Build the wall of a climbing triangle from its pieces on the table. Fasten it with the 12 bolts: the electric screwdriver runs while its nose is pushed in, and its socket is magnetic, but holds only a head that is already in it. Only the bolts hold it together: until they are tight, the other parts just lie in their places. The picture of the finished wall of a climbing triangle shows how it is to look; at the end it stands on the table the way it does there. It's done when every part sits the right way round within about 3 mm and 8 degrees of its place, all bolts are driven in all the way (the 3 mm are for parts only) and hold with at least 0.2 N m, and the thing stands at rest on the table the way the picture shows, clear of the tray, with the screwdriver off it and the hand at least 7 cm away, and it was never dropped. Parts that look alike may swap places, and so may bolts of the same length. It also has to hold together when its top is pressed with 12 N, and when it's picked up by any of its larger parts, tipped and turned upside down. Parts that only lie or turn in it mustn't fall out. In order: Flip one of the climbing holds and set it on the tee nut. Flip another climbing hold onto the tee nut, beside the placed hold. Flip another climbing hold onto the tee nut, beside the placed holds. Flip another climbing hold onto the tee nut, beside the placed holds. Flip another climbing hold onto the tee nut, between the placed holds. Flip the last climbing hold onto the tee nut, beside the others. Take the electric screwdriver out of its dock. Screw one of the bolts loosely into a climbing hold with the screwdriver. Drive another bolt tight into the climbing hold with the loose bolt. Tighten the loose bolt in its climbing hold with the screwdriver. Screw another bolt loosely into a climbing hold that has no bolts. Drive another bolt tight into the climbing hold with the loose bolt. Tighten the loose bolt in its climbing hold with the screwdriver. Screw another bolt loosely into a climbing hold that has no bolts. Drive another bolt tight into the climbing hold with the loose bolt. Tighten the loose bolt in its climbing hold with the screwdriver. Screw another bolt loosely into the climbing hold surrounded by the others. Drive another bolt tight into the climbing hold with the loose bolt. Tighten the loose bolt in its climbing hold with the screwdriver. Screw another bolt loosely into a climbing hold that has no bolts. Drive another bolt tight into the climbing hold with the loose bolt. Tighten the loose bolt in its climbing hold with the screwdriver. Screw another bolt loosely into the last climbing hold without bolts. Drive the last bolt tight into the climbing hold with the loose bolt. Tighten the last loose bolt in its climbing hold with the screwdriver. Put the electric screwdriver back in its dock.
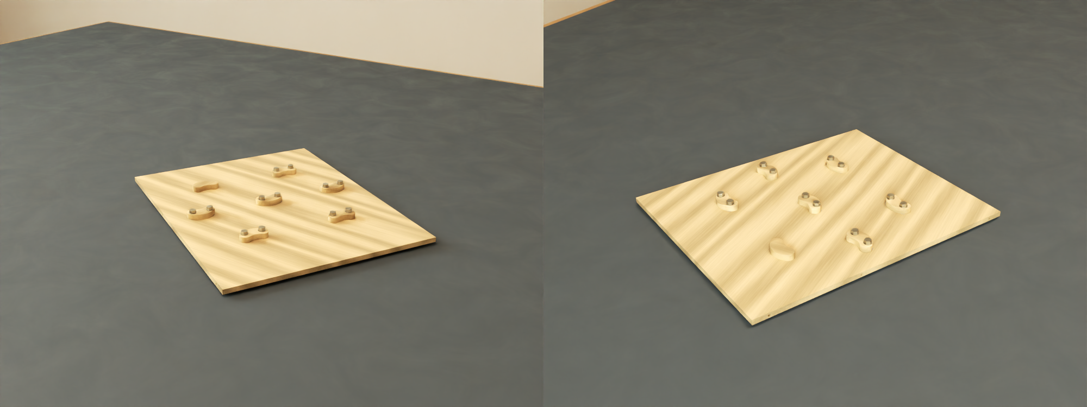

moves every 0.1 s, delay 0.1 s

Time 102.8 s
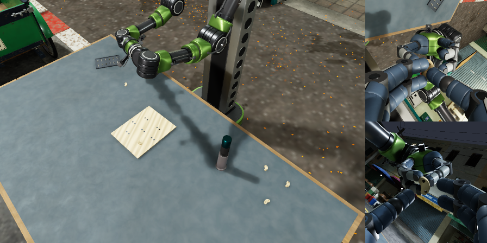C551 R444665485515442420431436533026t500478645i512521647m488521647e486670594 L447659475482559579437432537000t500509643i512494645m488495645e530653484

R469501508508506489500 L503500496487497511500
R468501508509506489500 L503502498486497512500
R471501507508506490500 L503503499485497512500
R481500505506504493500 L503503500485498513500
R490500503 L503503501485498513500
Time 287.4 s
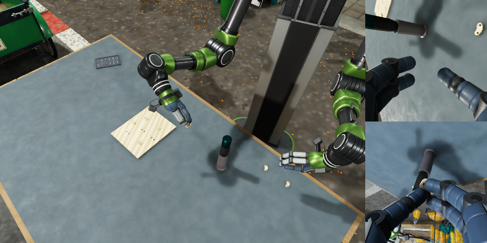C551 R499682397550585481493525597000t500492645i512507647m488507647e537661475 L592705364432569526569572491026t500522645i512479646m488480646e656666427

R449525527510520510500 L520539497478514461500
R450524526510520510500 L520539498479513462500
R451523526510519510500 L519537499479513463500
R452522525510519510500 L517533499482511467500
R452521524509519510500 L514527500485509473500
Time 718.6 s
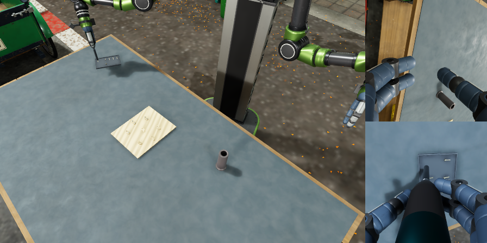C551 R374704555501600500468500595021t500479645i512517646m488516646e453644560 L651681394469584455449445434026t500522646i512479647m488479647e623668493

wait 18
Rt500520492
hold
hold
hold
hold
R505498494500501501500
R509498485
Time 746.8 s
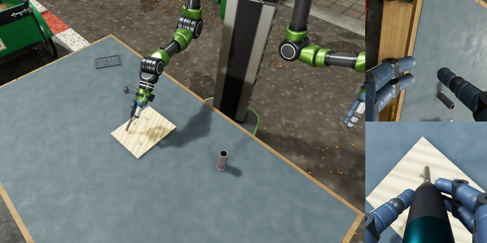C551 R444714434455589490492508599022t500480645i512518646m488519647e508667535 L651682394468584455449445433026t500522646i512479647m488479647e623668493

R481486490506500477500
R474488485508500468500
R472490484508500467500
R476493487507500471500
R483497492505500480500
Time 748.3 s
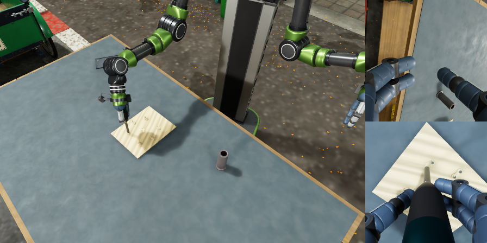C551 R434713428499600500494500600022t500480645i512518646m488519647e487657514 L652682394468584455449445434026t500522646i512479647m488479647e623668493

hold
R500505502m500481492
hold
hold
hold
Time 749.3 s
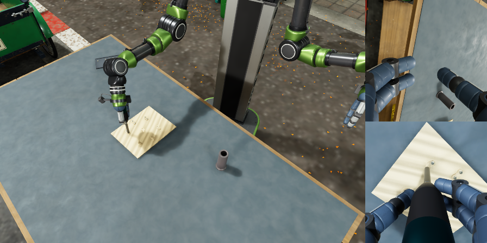C551 R434714428500600500494500600022t500480645i512518646m488519647e487656514 L652682394468584455449445434026t500522646i512479647m488479647e623668493

R500505502
hold
R500506502
hold
hold
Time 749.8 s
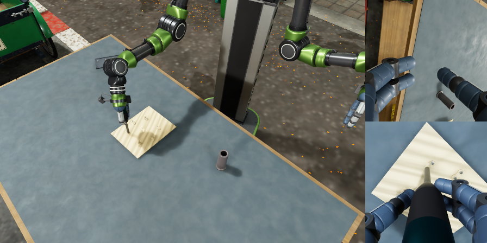C551 R434714428500600500494500600022t500480645i512518646m488519647e487656514 L652682394468584455449445434026t500522646i512479647m488479647e623668493

hold
hold
hold
R500506502
hold
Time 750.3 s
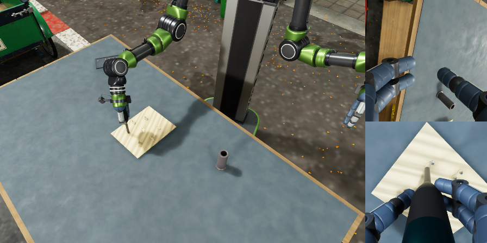C551 R434714428500600500494500600022t500480645i512518646m488519647e487656513 L652682394468584455449445434026t500522646i512479647m488479647e623668493

hold
hold
hold
hold
hold
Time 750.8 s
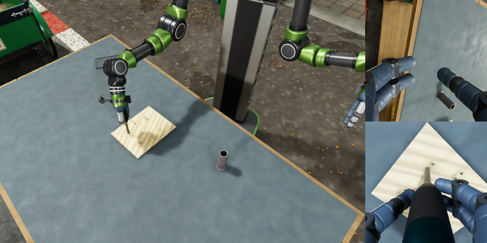C551 R434714428500600500494500600022t500480645i512518646m488519647e486656513 L652682394468584455449445434026t500522646i512479647m488479647e623668493

hold
hold
hold
hold
hold
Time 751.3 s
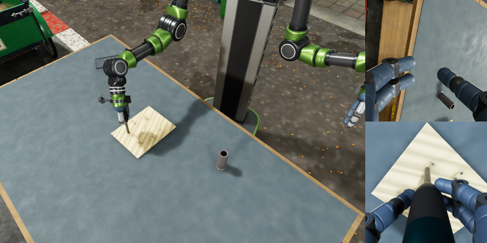C551 R434714428500600500494500600022t500480645i512518646m488519647e487656513 L652682394468584455449445434026t500522646i512479647m488479647e623668493

hold
hold
hold
hold
hold
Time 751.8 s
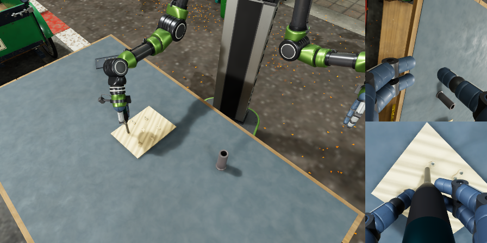C551 R434714428500600500494500600022t500480645i512518646m488519647e487656513 L652682394468584455449445434026t500522646i512479647m488479647e623668493

hold
hold
hold
hold
Rm500480492
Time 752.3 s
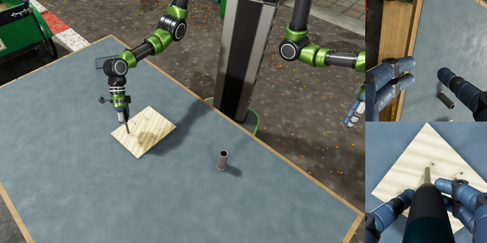C551 R434714428500600500494500600022t500480645i512518646m488519647e487656513 L652682394468584455449445434026t500522646i512479647m488479647e623668493

hold
hold
hold
hold
hold
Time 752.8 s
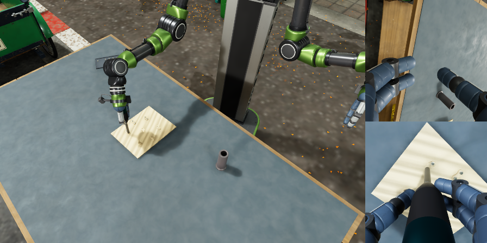C551 R434714428500600500494500600022t500480645i512518646m488519647e487656513 L652682394468584455449445434026t500522646i512479647m488479647e623668493

hold
hold
hold
hold
hold
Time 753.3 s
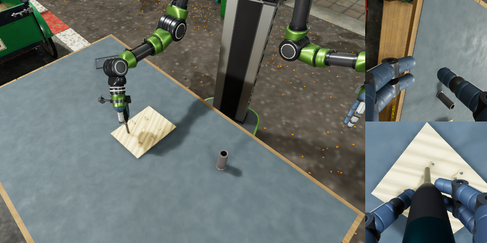C551 R434714428500600500494500600022t500480645i512518646m488519647e487656513 L652682394468584455449445434026t500522646i512479647m488479647e623668493

hold
hold
hold
hold
hold
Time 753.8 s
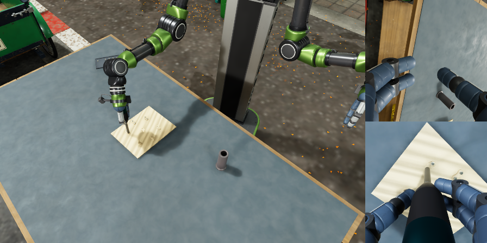C551 R434714428500600500494500600022t500480645i512518646m488519647e487656513 L652682394468584455449445434026t500522646i512479647m488479647e623668493

Rt500521492
Ri500482492
hold
hold
hold
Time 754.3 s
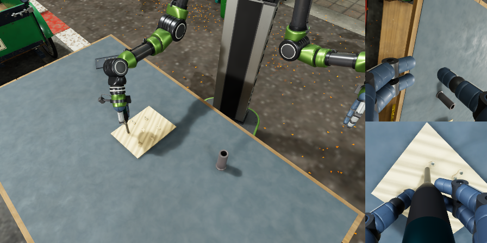C551 R434714428500600500494500600022t500480645i512518646m488519647e487656513 L652682394468584455449445434026t500522646i512479647m488479647e623668493

hold
hold
hold
hold
hold
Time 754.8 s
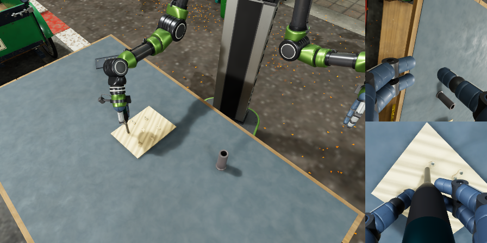C551 R434714428500600500494500600022t500480645i512518646m488519647e487656513 L652682394468584455449445434026t500522646i512479647m488479647e623668493

hold
hold
hold
hold
hold
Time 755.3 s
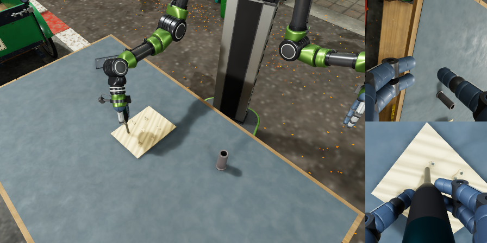C551 R434714428500600500494500600022t500480645i512518646m488519647e487656513 L652682394468584455449445434026t500522646i512479647m488479647e623668493

hold
hold
hold
hold
R501502502
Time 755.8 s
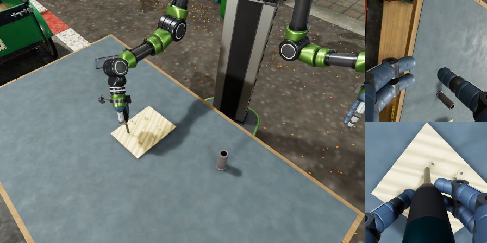C551 R434714428500600500494500600022t500480645i512518646m488519647e487656513 L652682394468584455449445434026t500522646i512479647m488479647e623668493

R502500505497500501500
R504499514489500503500
R507501524480500506500m500480491
R509504533472500508500
R511506536468500509500
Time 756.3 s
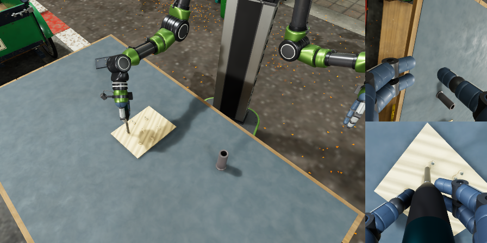C551 R435714431496599489493511599022t500480645i512518646m488519647e490660519 L651682393468584455449445434026t500522646i512479647m488479647e623668493

R510505534470500508500
R508501528475501507500
R505495518484501505500
R502489512
R497488512497502501500
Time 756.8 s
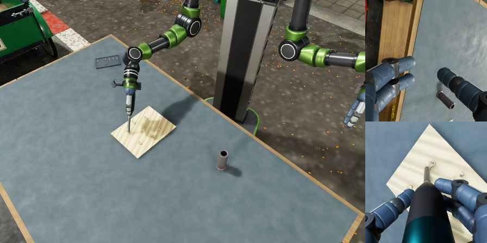C551 R438714441486589457491542590022t500480646i512518646m488519646e506668540 L651681394468584455449445434026t500522646i512479647m488479647e623668493

R493490520500504499500
R488491532502507497500
R484490543503509496500
R481488551504511496500
R478488556505513495500
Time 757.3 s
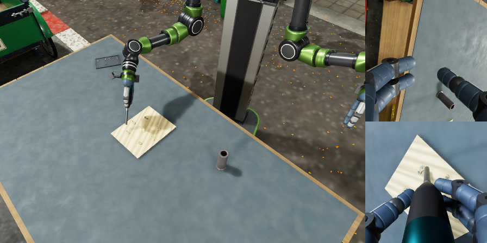C551 R434710451485590458498542591022t500480646i512518646m488519646e509669544 L651682394468584455449445434026t500522646i512479647m488479647e623668493

R476488558505514495500
R474489558506514495500
R473491558506514495500
R472492559506514495500
R472493559505514495500
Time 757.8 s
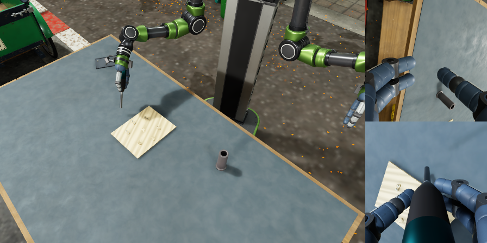C551 R425706473485593467517536592022t500480646i512518646m488519646e512669548 L651682394468584455449445434026t500522646i512479647m488479647e623668493

R473493560505514495500
R473493560506514495500
R474493560506514495500
R473494560506514495500
R473496560506514495500
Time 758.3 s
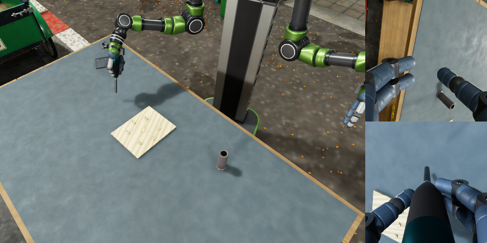C551 R415704496486596476536528589022t500480646i512518646m488519646e511669549 L651681394468584455449445434026t500522646i512479647m488479647e623668493

R472496560506514495500
R473497560505514495500
R472498561505514495500
R472500561505514495500
R471503561506514495500
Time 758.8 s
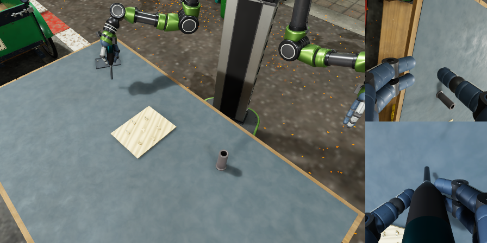C551 R404704519489598484554519582022t500480646i512518646m488519646e505669550 L651681394468584455449445434026t500522646i512479647m488479647e623668493

R471505561506514495500
R470505561506514495500
R470505560506514495500
R470506560506514495500
R470507559505514496500
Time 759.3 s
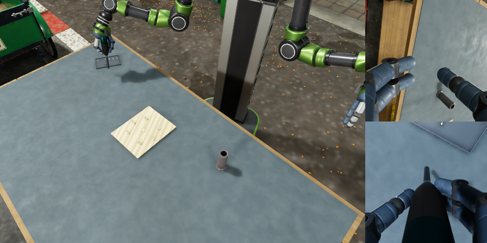C551 R393706543494600493569509571022t500480646i512518646m488519646e495667552 L651681394468584455449445434026t500522646i512479647m488479647e623668493

R472508557505513496500
R474507552505512496500m500481492
R479506543504510497500
R485504532503507498500
R492502519502504499500
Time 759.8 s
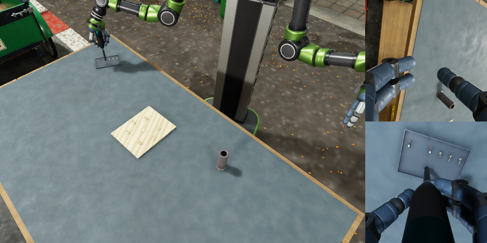C551 R383710563500600499580501560022t500480646i512518646m488519646e483663557 L651681394468584455449445434026t500522646i512479647m488479647e623668493

hold
hold
hold
R501498501
hold
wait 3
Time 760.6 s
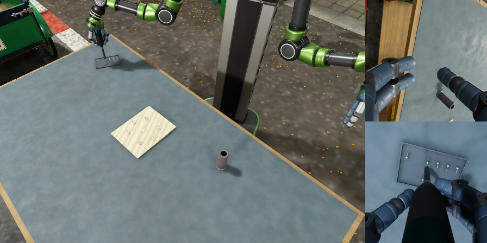C551 R381711566500600500582500558022t500480646i512518646m488519646e480662559 L651681394469584455449445434026t500522646i512479647m488479647e623668493

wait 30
Rt500522491
hold
hold
hold
hold
hold
hold
hold
hold
hold
hold
hold
hold
hold
hold
hold
hold
hold
R500500503500499500500
R499504506500497500500
R498508507499496499500
R499509507499496499500
R498508505499490499500
R497505504500479500500
